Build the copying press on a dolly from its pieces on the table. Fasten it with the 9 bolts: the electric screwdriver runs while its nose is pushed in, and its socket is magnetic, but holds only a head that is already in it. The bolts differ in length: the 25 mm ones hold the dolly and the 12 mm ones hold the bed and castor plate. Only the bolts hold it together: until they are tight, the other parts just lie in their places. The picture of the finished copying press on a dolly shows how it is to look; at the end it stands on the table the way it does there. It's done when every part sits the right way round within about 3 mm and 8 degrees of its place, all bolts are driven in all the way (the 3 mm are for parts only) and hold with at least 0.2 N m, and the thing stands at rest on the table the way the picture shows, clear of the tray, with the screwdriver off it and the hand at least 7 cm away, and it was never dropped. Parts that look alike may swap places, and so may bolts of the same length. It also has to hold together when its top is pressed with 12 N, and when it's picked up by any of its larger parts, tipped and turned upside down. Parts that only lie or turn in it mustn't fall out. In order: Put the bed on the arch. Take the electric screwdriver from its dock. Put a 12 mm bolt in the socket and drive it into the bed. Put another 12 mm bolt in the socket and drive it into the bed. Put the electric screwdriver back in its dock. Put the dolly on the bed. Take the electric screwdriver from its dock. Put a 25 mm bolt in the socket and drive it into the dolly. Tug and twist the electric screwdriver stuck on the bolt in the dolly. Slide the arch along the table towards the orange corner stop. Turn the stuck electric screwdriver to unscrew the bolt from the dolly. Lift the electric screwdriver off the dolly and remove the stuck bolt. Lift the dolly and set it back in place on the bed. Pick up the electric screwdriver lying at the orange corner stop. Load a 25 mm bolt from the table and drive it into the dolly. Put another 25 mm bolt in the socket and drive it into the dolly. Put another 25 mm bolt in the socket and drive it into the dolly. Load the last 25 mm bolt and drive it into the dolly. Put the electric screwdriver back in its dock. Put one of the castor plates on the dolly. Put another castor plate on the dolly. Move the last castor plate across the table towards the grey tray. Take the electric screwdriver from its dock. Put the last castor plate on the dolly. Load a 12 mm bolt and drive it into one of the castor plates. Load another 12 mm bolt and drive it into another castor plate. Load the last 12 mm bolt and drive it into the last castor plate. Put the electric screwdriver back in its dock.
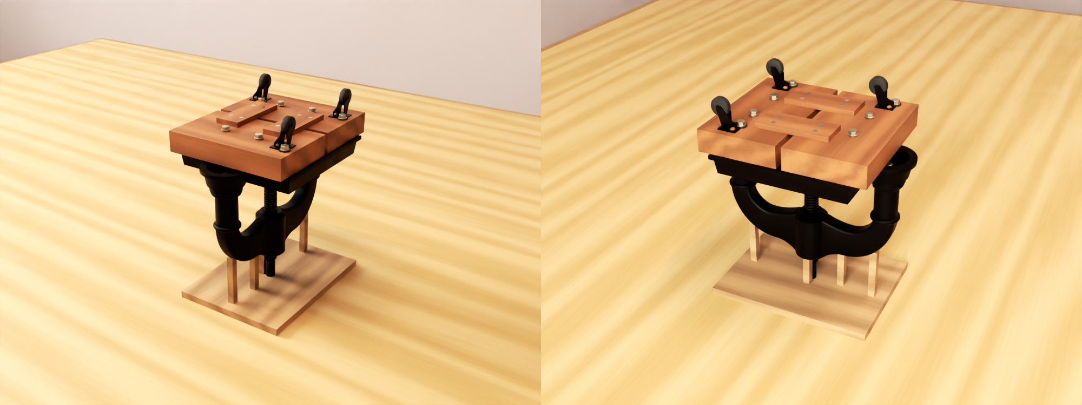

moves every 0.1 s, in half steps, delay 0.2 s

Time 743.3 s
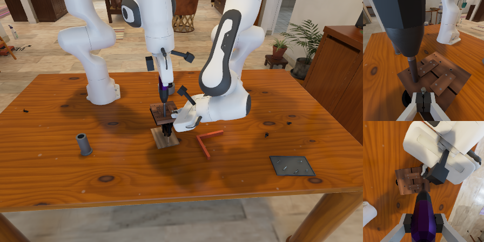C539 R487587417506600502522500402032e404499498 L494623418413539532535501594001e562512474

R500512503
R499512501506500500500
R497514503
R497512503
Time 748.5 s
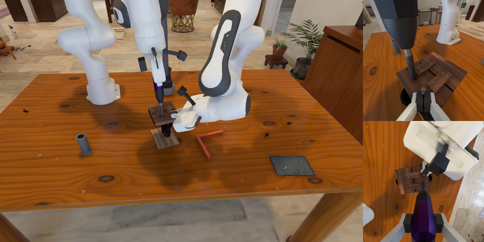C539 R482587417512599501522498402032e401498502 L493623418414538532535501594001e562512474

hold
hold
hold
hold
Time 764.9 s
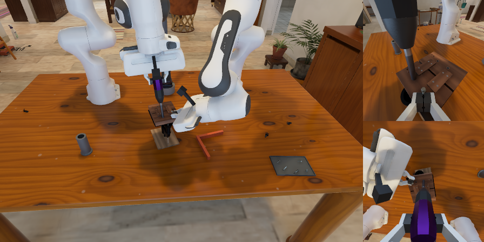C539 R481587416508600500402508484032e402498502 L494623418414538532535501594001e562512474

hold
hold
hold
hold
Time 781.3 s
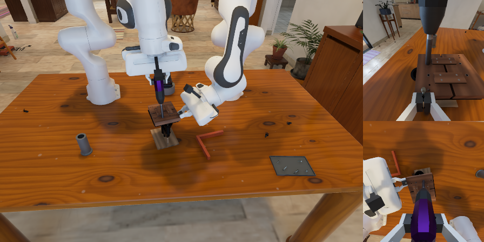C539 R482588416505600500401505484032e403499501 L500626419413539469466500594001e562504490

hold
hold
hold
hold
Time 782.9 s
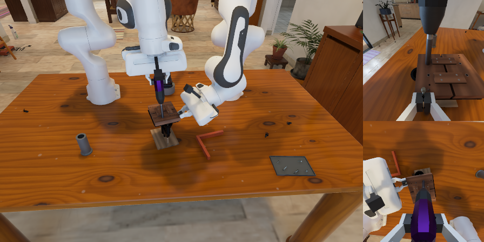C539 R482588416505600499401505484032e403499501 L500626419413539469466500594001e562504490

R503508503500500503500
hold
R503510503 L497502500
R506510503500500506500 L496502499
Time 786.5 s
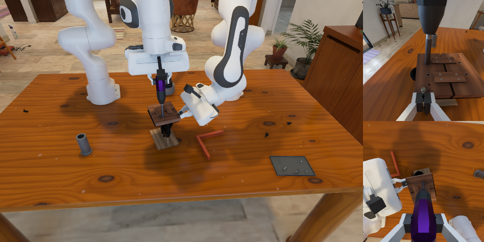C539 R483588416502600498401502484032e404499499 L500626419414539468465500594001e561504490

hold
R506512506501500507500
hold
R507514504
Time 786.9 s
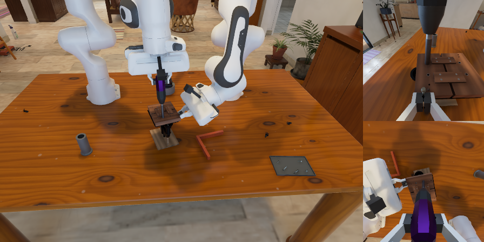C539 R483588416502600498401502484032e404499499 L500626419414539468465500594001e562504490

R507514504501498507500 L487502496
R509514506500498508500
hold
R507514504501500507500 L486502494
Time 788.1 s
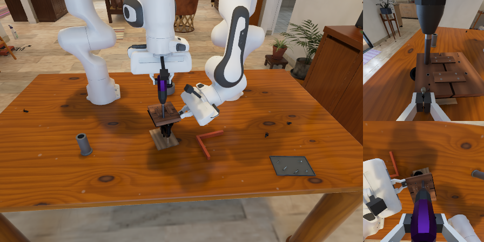C539 R485588416498600498401498484032e405499498 L500626419414539468465500594001e562504490

hold
hold
hold
hold
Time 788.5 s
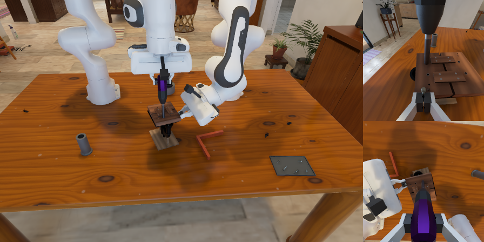C539 R485588416498600498401498484032e405499497 L500626419414539468465500594001e562504490

hold
hold
hold
hold
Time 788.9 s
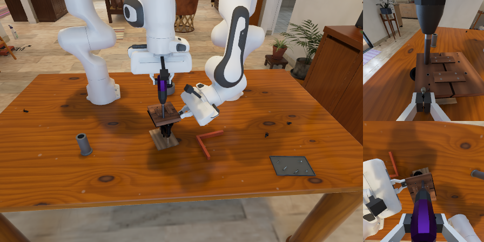C539 R485588416498600498401497484032e405499497 L500626419414539468465500594001e562504490

hold
hold
hold
hold
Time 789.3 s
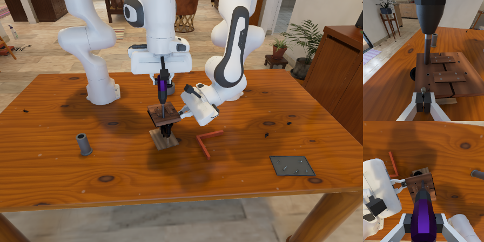C539 R485588416498600498401497484032e405499497 L500626419414539468465500594001e562504490

hold
hold
hold
hold
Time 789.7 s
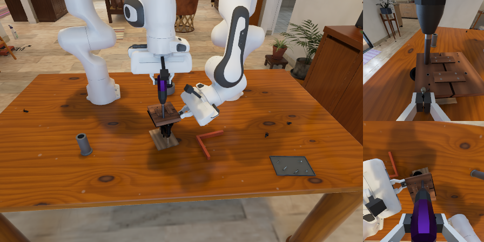C539 R485588416497600498401497484032e405499497 L500626419414539468465500594001e562504490

hold
hold
hold
hold
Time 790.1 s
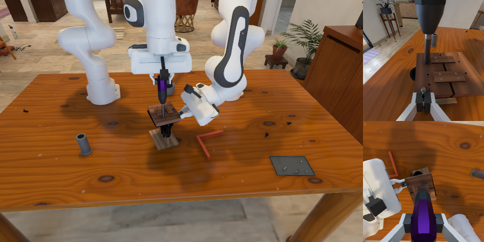C539 R485588416497600498401497484032e405499497 L500626419414539468465500594001e562504490

hold
hold
hold
hold
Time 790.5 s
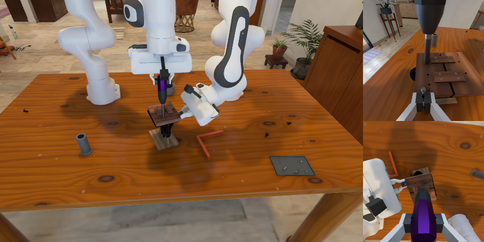C539 R485588416498600498401497484032e405499497 L500626419414539468465500594001e562504490

hold
hold
hold
hold
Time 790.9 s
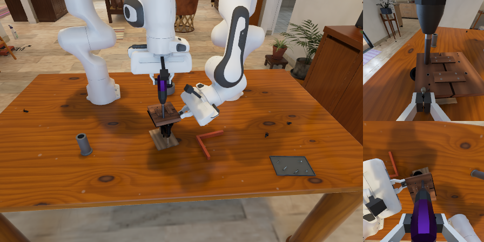C539 R485588416498600498401497484032e405499497 L500626419414539468465500594001e562504490

hold
hold
hold
hold
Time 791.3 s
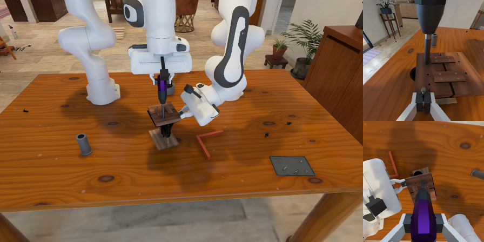C539 R485588416498600498401497484032e405499497 L500626419414539468465500594001e562504490

hold
hold
hold
hold
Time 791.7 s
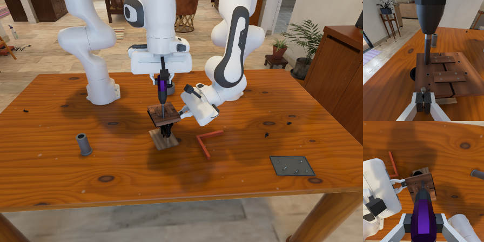C539 R485588416497600498401497484032e405499497 L500626419414539468465500594001e562504490

hold
hold
hold
hold
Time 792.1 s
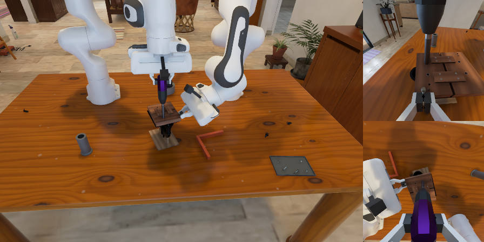C539 R485588416497600498401497484032e405499497 L500626419414539468465500594001e562504490

hold
hold
hold
hold
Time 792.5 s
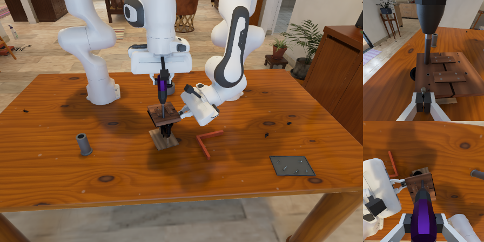C539 R485588416497600498401497484032e405499497 L500626419414539468465500594001e562504490

hold
hold
hold
hold
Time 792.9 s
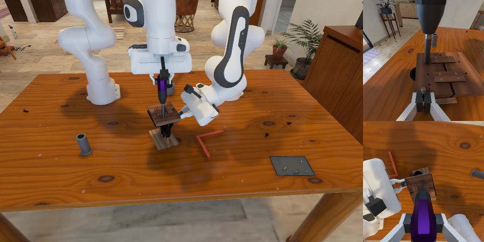C539 R485588416497600498401497484032e405499497 L500626419414539468465500594001e562504490

hold
R503512506501498501500
R499512504500498500500 L484502499
R497512503501496499500 L487502499
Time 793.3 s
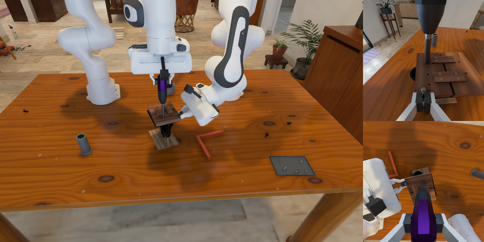C539 R485588416497600498401497484032e405499497 L500626419414539468465500594001e562504490

R496510501501496499500 L489500500
R496510501501496496500 L492500500
R494508500501498496500 L494500500
R494508500501498496500 L496500501
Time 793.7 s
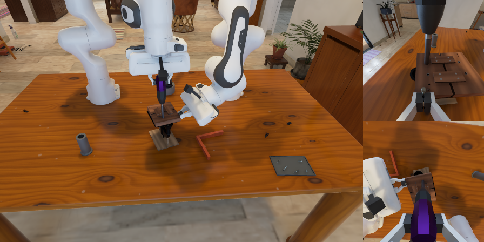C539 R483588415500600499402500482032e404499498 L500626419414539468465500594001e561504489

R493506501501498496500 L499500501
R492506500501496496500 L501498501
R493506499501496496500 L506498503
R494504500501498496500 L509498503
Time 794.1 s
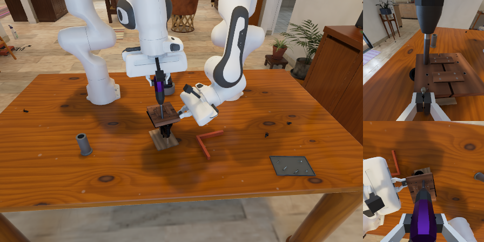C539 R482588415505600500402504480031e403499499 L500626419413539468466500594001e561504489

R494502500500500497500 L511496503
R497500500 L516492504
R499500501 L518492507
R499498501 L518492507
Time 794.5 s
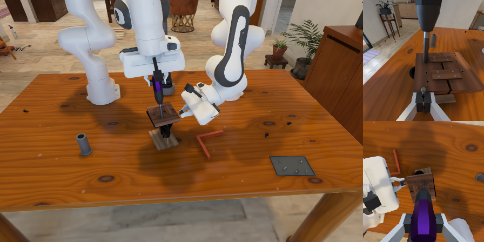C539 R481588415507600500403507479032e403498501 L501625420413539468466500594001e562503491

R499498501 L514494506
R500496503 L510496504
L506498503
hold
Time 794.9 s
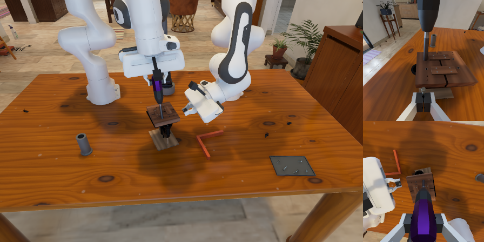C539 R480587415508600500403507479032e402498501 L505623421413539468466500594001e563502494

hold
hold
hold
hold
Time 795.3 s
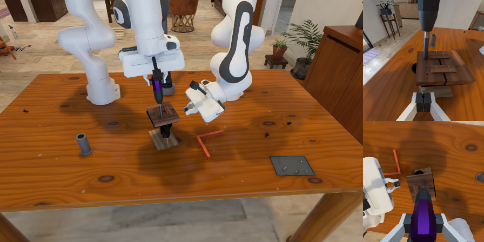C539 R480587415507600500403507479032e402498501 L505623422413539468466500594001e563502495

hold
hold
hold
hold
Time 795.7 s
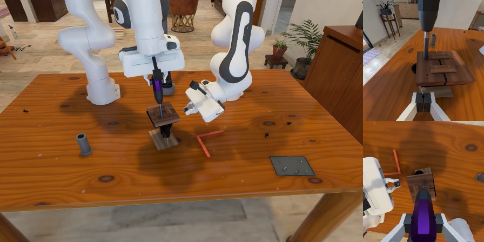C539 R480587415507600500403507479032e402498501 L505623422413539468466500594001e563502495

hold
hold
hold
hold
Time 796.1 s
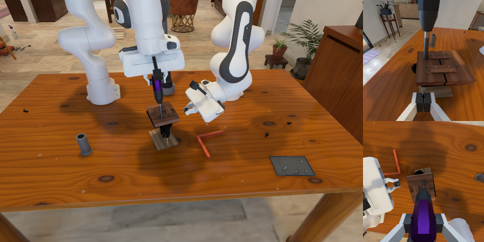C539 R480587415507600500403507479032e402498501 L505623422413539468466500594001e563502495

hold
hold
hold
hold
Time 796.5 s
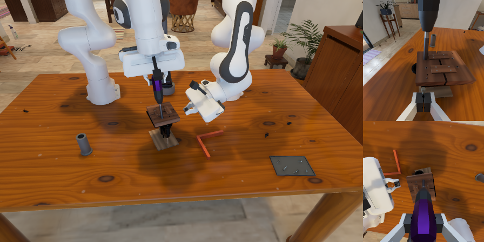C539 R480587415507600500403507479032e402498501 L505623422413539468466500594001e563502495

hold
hold
hold
hold
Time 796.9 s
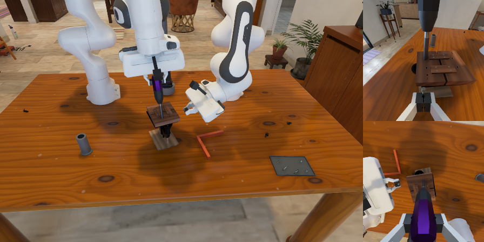C539 R480587415507600500403507479032e402498501 L505623422413539468466500594001e563502495

hold
hold
hold
hold
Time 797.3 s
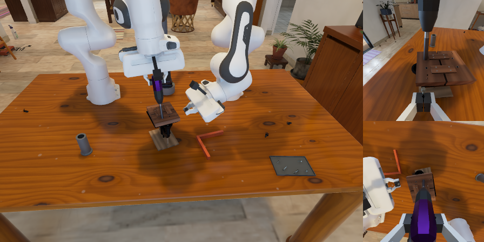C539 R480587415507600500403507479032e402498501 L505623422413539468466500594001e563502495

hold
hold
hold
hold
